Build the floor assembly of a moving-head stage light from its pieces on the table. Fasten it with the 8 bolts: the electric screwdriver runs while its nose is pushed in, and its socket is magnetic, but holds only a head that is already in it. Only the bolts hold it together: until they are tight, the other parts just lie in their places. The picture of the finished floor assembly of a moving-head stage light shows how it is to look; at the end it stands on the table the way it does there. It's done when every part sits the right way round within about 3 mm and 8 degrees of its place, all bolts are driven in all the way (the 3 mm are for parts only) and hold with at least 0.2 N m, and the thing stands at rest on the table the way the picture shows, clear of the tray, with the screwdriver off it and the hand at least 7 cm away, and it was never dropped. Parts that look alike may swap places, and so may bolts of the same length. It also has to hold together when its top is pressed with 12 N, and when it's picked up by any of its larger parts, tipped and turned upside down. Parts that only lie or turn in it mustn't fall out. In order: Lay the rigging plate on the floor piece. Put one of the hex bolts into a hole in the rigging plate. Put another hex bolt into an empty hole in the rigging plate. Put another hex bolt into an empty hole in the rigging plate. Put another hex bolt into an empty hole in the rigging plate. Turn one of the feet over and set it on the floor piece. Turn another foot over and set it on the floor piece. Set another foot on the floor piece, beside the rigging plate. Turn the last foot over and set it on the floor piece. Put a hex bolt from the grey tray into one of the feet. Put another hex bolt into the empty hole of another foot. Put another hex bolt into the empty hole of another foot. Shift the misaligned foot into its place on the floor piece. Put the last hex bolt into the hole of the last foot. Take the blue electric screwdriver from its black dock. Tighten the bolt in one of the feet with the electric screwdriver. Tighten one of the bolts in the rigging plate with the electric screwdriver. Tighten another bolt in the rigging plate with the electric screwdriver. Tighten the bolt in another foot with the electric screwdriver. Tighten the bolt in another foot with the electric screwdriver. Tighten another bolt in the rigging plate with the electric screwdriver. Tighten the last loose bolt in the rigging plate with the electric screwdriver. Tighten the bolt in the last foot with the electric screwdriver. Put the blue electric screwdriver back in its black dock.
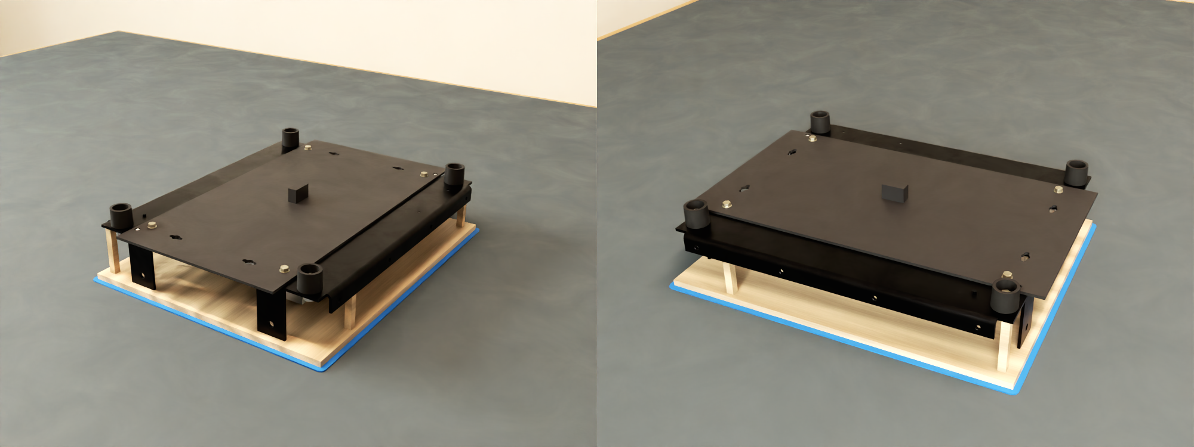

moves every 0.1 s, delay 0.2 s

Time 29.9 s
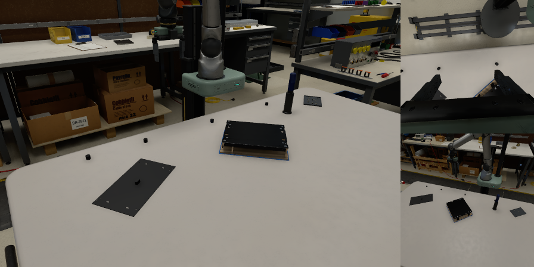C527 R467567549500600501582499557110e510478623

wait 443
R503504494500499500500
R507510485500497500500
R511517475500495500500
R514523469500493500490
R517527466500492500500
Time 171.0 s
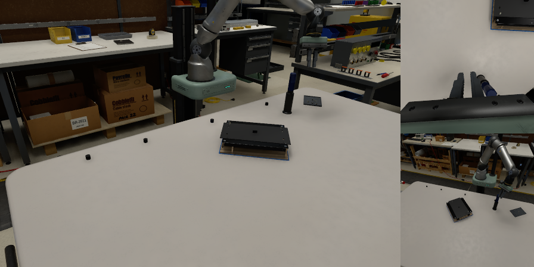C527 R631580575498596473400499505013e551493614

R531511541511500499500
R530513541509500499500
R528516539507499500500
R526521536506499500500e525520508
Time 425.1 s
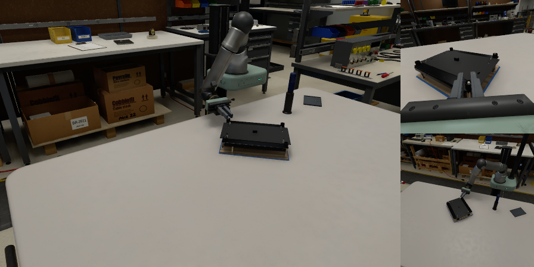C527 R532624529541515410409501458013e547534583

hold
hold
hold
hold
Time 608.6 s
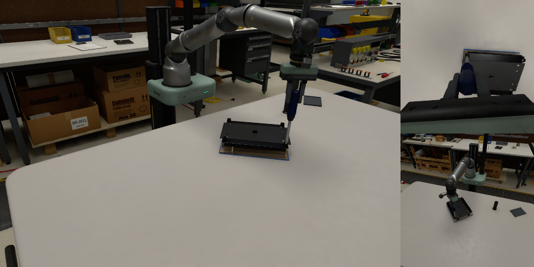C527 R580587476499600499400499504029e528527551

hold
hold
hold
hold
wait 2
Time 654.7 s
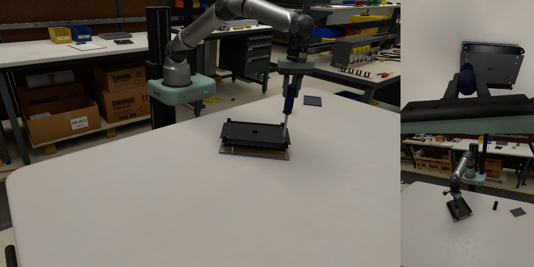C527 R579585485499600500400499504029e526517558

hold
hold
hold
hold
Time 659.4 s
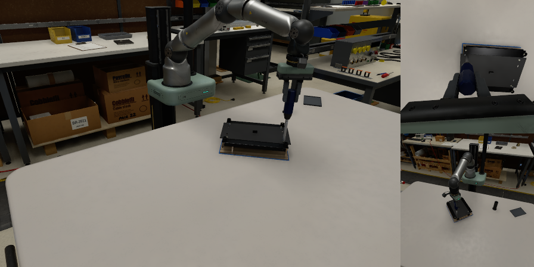C527 R579589483499600500400499504029e527519556

R500502500
R500501499
R500501500
R500501500
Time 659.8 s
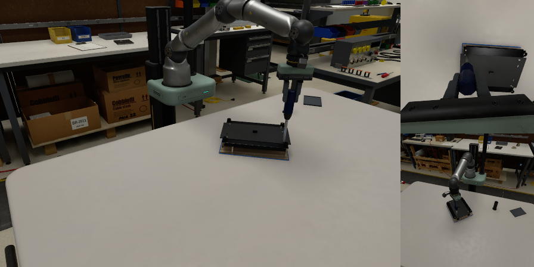C527 R579589483499600500400499504029e527520556

hold
R500502500
hold
hold
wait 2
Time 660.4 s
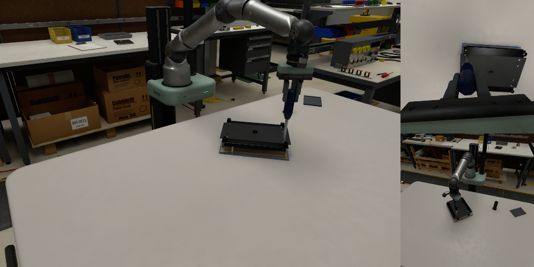C527 R579589483499600500400499504029e526519556

hold
hold
hold
R500500500
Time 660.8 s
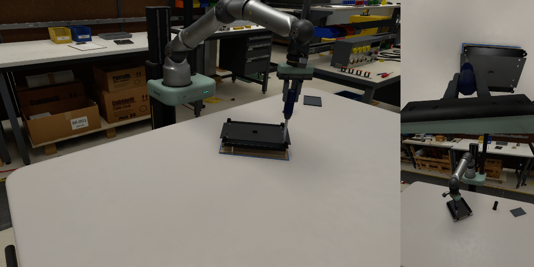C527 R579589483499600500400499504029e527519556

R500498500
R500495500
R500491500
R500490502
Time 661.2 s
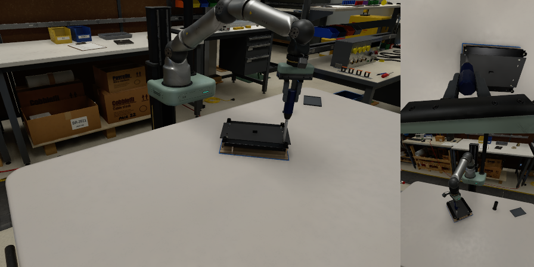C527 R579588483499600500400499504029e526519556

R500492505
R500495506
hold
hold
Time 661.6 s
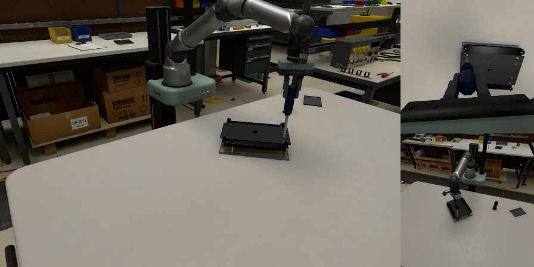C527 R579585484499600500400499504029e526518557

hold
hold
hold
hold
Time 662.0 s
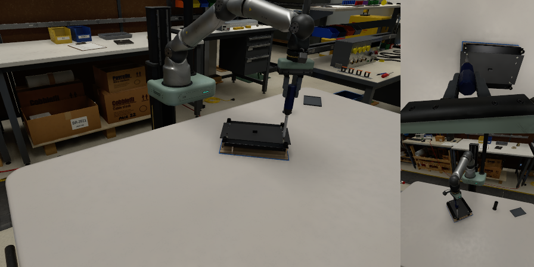C527 R579585485499600500400499504029e526517557

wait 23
R500500499
R500503497
R500505495
R500506496
R500504498
hold
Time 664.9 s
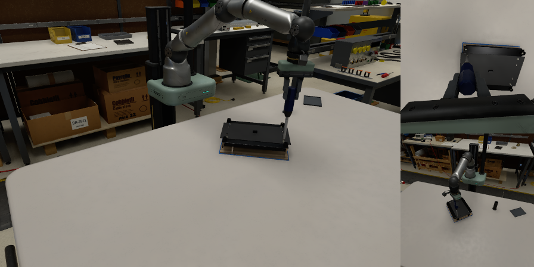C527 R579587483499600500400499504029e526519556

R500500500
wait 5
R500500500
R500501500
R500501501
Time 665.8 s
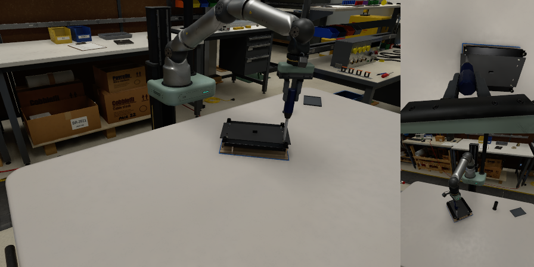C527 R579588483499600500400499504029e526519556

R500501501
R500501500
R500502500
R499503501
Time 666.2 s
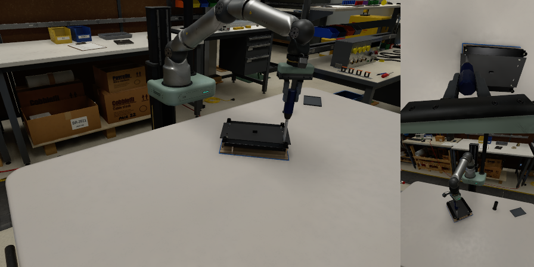C527 R579589483499600499400499504029e526519556

R499504501
R500504500
R500502500
R500502500
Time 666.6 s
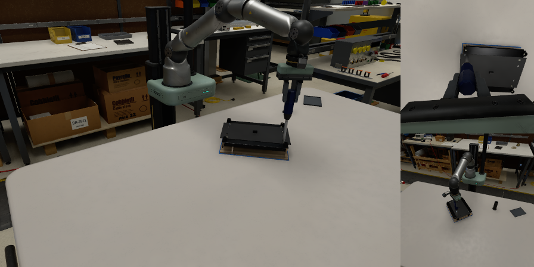C527 R579589483499600499400499504029e526519556

R500500500
R500499500
hold
hold
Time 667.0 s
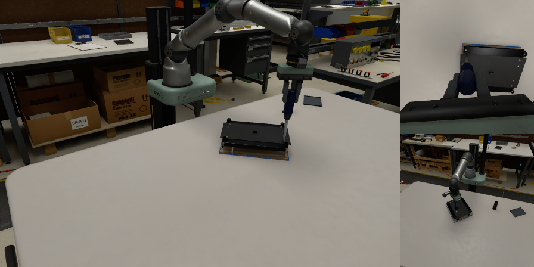C527 R579589483499600499400499504029e526519556

hold
hold
hold
hold
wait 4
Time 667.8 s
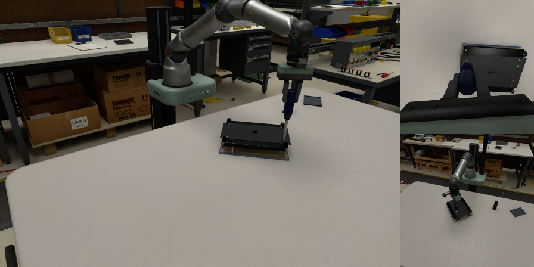C527 R579589483499600499400499504029e526519556

R500501500
R500503500
R500506500
R500507500
R500506500
R500506500
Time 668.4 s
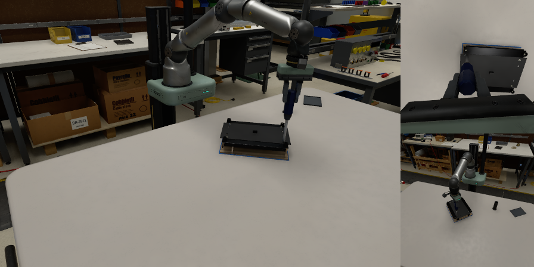C527 R579590483499600499400499504029e526519556

R500506500
R500506500
R500507500
hold
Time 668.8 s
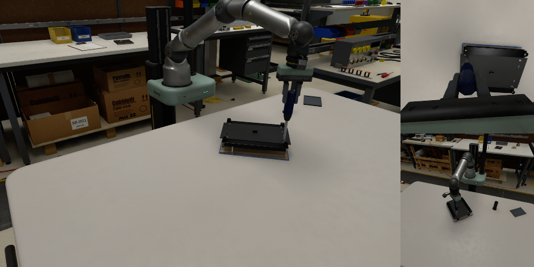C527 R579590483499600499400499504029e526519556

hold
hold
R500507500
hold
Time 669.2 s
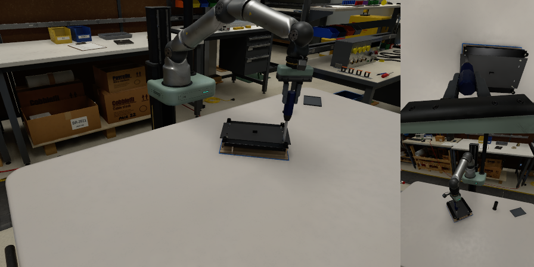C527 R579590483499600499400499504029e526519556

R500507500
hold
hold
R500507500
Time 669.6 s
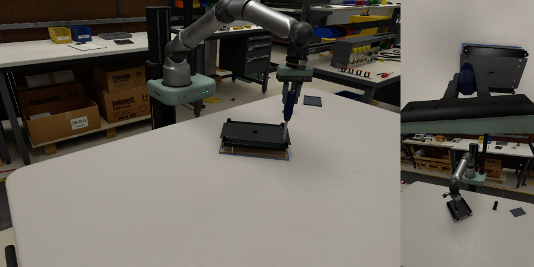C527 R579590483499600499400499504029e526519556

hold
hold
R500507500
hold
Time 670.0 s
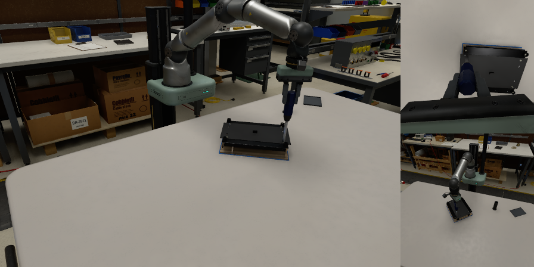C527 R579591483499600499400499504029e526519556

hold
hold
hold
hold
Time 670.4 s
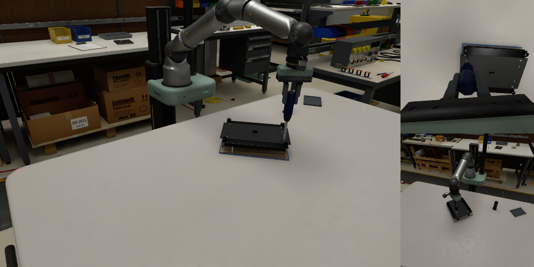C527 R579591483499600499400499504029e526519556

hold
R500507500
hold
hold
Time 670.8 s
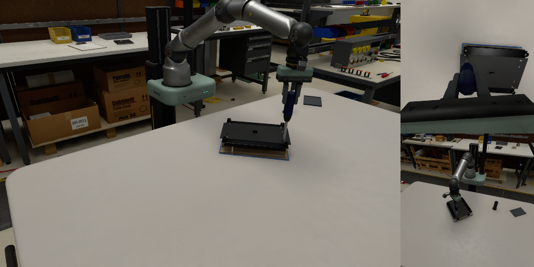C527 R579591483499600499400499504029e526519556

R500507500
R500508500
hold
hold
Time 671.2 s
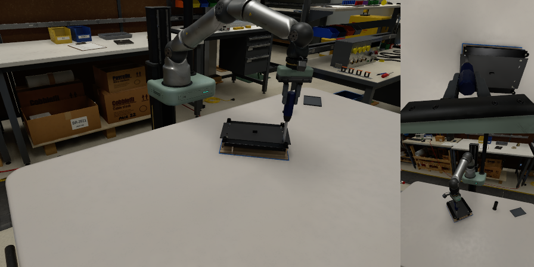C527 R579591483499600499400499504029e526520556

hold
hold
hold
hold
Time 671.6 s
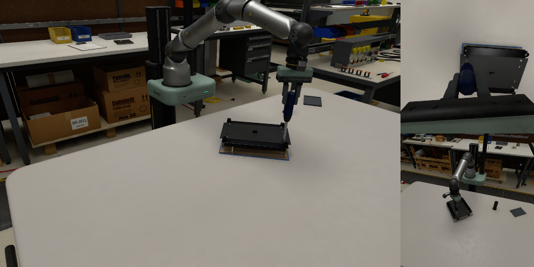C527 R579591483499600499400499504029e526520556

hold
hold
hold
hold
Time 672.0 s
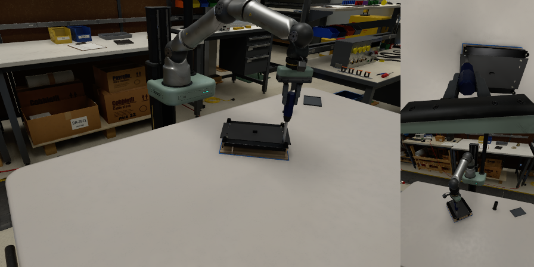C527 R579591483499600499400499504029e527520556

R500507500
hold
R500508500
hold
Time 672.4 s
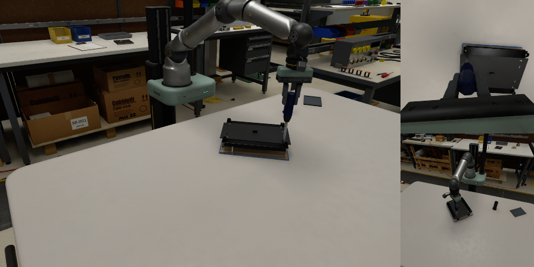C527 R579591483499600499400499504029e527520556

hold
hold
hold
hold
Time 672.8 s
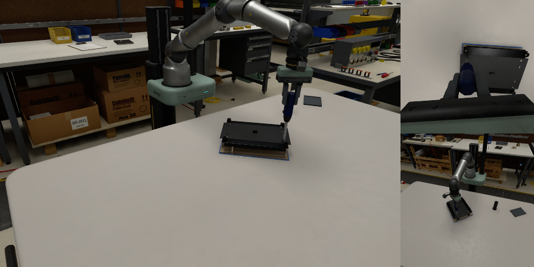C527 R579591483499600499400499504029e526520556

hold
hold
hold
hold
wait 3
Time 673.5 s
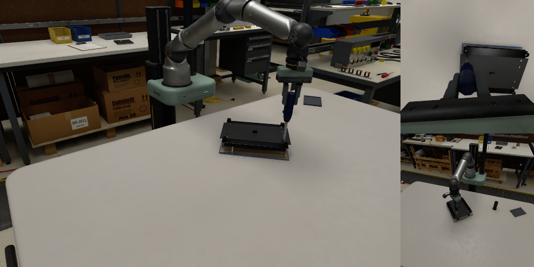C527 R579591483499600499400499504029e527520556

hold
hold
hold
hold
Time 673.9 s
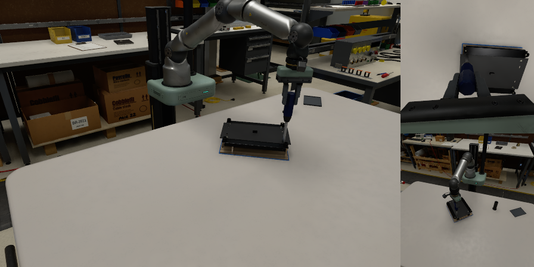C527 R579591483499600499400499504029e527520556

hold
hold
hold
hold
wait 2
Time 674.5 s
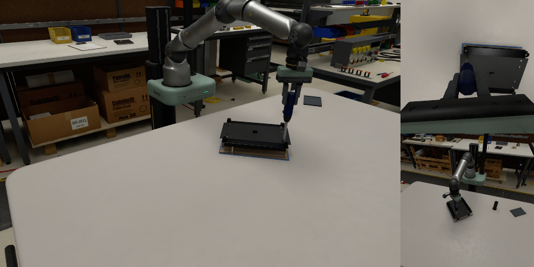C527 R579591483499600499400499504029e527520556

hold
hold
hold
hold
hold
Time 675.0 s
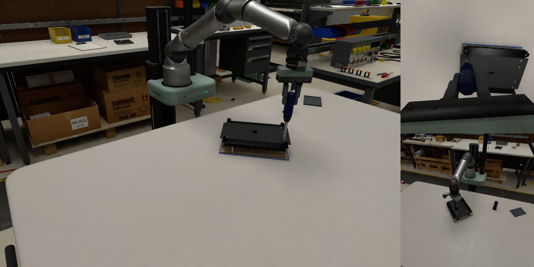C527 R579591483499600499400499504029e527520556

hold
hold
hold
hold
hold
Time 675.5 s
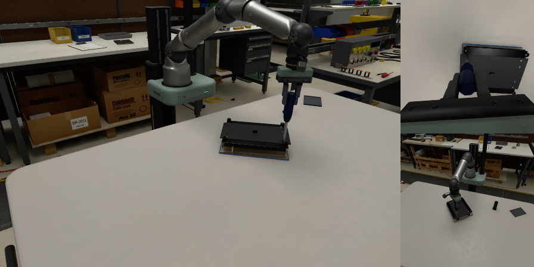C527 R579591483499600499400499504029e526520556

hold
hold
hold
hold
hold
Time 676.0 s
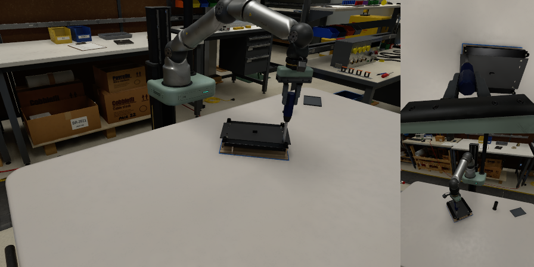C527 R579591483499600499400499504029e526520556

hold
hold
hold
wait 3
R500507500
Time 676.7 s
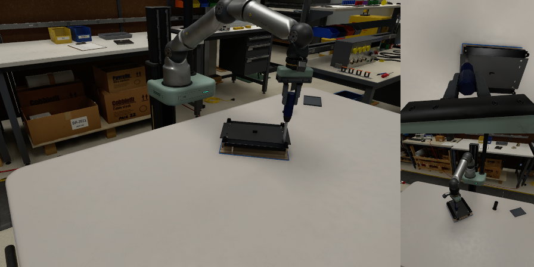C527 R579591483499600499400499504029e526520556

R500501500
R500493501
R501487508
R503482517
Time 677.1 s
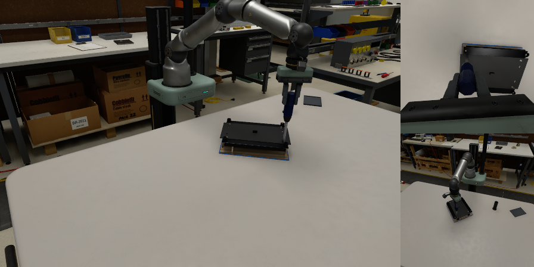C527 R579591483499600499400499504029e526520556

R505485531
R507494543
R508499550
R508501549
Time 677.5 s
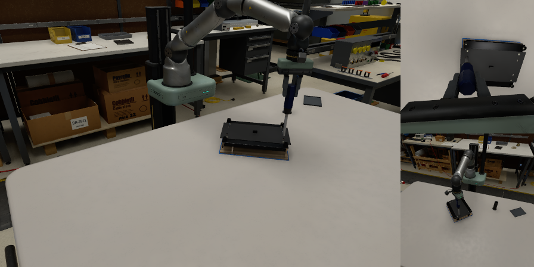C527 R580585490499600499400499504029e525513561

R507502541501500500500
R505500531
R503500517
R501499507
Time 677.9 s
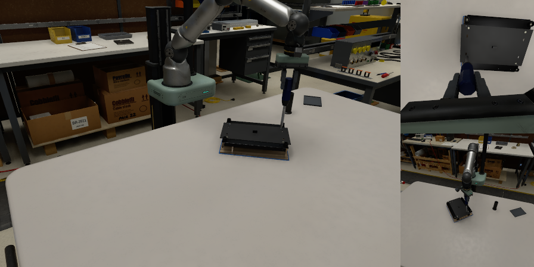C527 R584586512499600500400499504029e523502576

hold
hold
hold
hold
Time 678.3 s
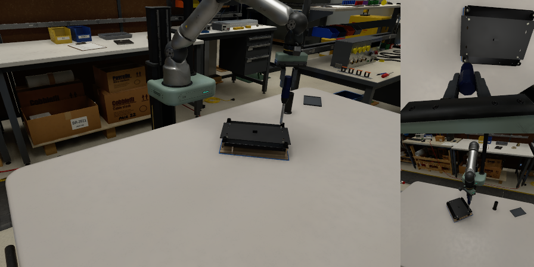C527 R585586516499600500400499504029e523501577

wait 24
R500500499
R500502496
R500504494
R500505495
R500504498
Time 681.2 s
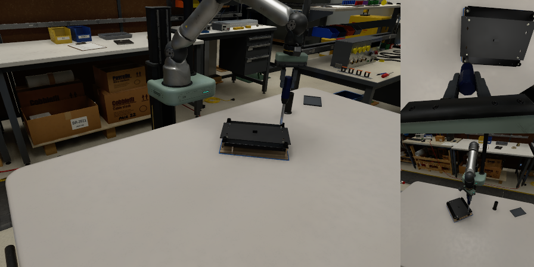C527 R585587514499600500400499504029e524502576

hold
R500499500
hold
hold
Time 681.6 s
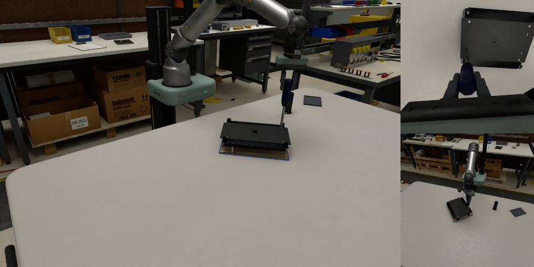C527 R585588513499600500400499504029e524503575

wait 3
R500500500
hold
R500501501
R500501501
R500501500
